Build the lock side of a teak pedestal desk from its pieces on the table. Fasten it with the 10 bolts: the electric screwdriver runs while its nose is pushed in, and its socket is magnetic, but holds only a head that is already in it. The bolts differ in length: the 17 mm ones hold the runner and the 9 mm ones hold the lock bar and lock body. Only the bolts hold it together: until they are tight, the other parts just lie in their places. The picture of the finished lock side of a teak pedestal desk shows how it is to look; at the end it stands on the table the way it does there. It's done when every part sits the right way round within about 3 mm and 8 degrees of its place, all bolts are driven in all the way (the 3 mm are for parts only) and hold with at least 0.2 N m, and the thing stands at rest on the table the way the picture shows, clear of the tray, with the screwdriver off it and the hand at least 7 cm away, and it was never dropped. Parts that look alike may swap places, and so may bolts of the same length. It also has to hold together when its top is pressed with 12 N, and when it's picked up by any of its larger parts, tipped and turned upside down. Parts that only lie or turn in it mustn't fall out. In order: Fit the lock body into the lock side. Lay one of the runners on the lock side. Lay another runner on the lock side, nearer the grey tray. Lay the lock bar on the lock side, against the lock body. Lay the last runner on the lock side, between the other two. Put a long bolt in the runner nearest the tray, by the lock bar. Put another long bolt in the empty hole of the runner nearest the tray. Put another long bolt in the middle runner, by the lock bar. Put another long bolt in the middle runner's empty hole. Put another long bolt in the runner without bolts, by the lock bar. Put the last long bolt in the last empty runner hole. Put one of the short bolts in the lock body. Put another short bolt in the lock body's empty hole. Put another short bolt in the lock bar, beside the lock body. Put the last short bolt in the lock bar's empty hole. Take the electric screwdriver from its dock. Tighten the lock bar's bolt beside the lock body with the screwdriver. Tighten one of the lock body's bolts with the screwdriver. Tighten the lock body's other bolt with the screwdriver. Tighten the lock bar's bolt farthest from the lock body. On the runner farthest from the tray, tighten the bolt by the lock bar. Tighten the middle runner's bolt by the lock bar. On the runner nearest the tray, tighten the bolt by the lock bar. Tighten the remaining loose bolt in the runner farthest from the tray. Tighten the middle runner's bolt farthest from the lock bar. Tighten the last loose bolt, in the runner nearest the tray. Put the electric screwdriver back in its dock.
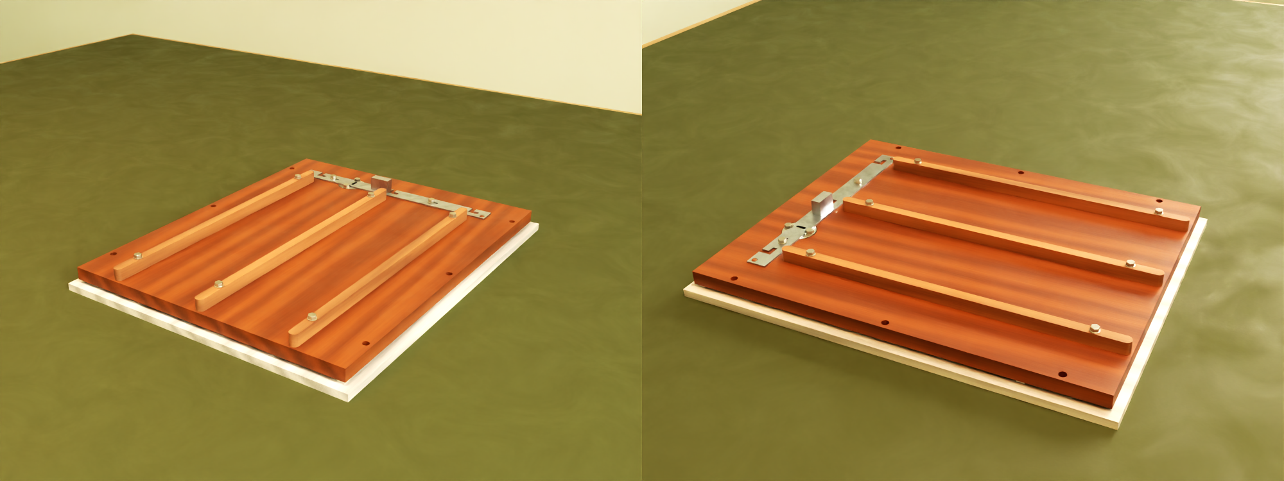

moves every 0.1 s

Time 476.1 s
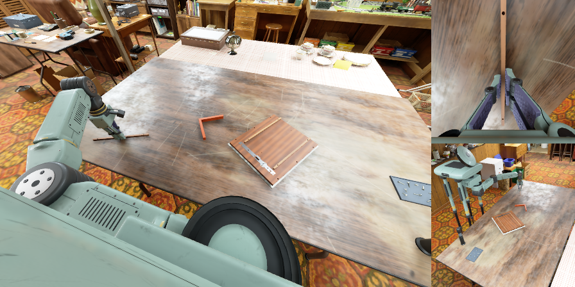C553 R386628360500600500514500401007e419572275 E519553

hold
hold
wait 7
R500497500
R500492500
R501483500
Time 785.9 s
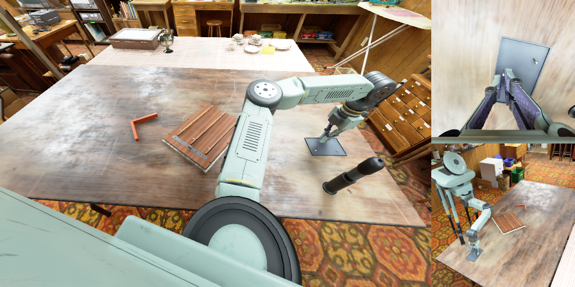C553 R620622354500600500519500402006e531563336 E519553

R500504500
R500503500
hold
R500501500
hold
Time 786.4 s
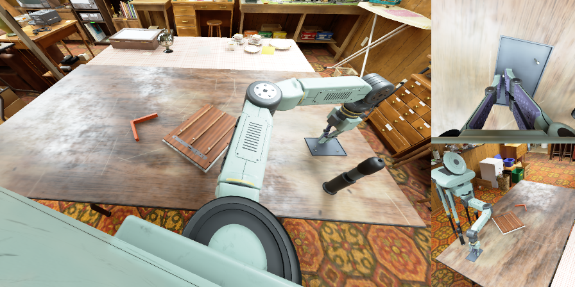C553 R620623354500600500518500402006e531563336 E519553

hold
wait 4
R500500499
R500500498
R500501496
R500501496
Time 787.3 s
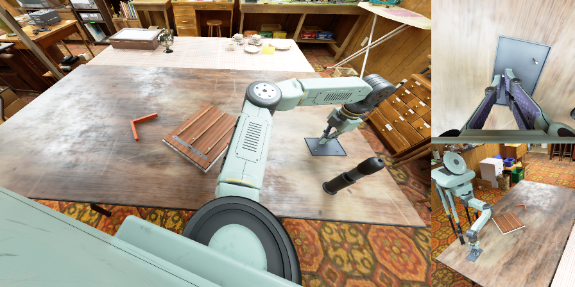C553 R620623353500600500518500402006e531563336 E519553

R501500497
R501500498500500500497
R500499499
R499498500
R499497500
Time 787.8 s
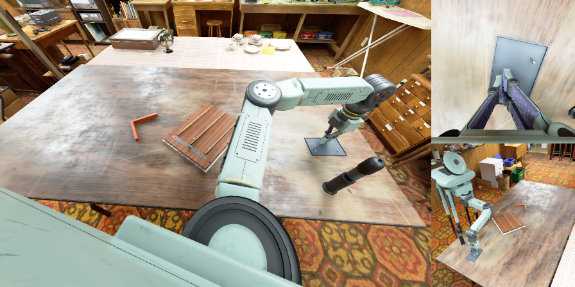C553 R620623352500600500518500402000e531563336 E519553

R500497500500500500520
R500496500
hold
R500499500
hold
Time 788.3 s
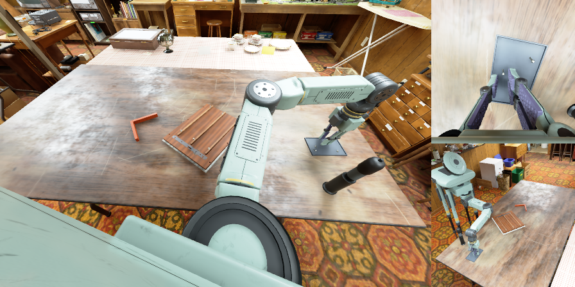C553 R620622352500600500518500402020e531562336 E519553

hold
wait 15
R501501500500499500492
R501502500500497500500
R501504499500495500500
R501505500500496500500
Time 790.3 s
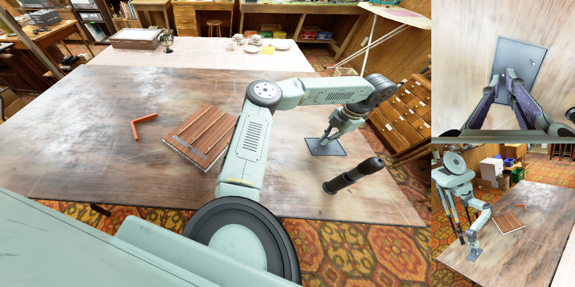C553 R621623352500600500523500403012e531563336 E519553

R501506500
R500505500
R500504500
R500503500
hold
R500502500
hold
R499501500
hold
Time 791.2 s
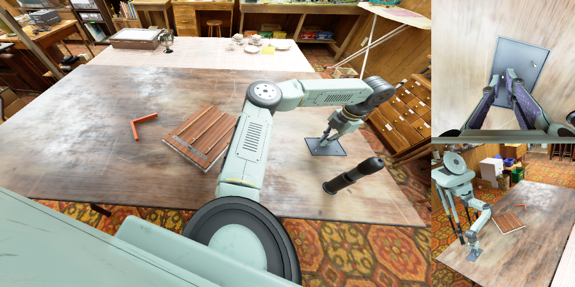C553 R621624352500600500524500403012e531563336 E519553

hold
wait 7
R500501500500500500494
hold
hold
R500498500
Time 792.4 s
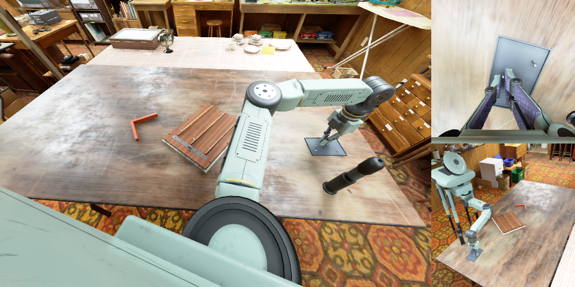C553 R621624352500600500524500403007e531563336 E519553

hold
R500501500
hold
hold
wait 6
R500497501
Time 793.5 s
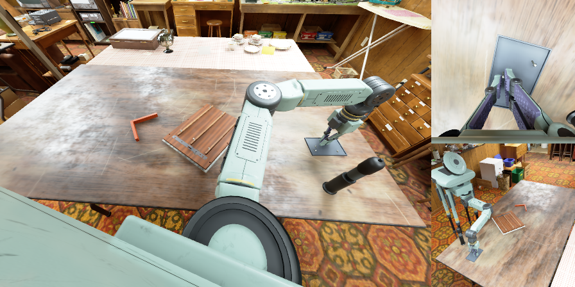C553 R621624352500600500524500403006e531563336 E519553

R499493501500499500500
R493489502500495500500
R486487504500490500500
R476489507500482500500
R467492508500474500500
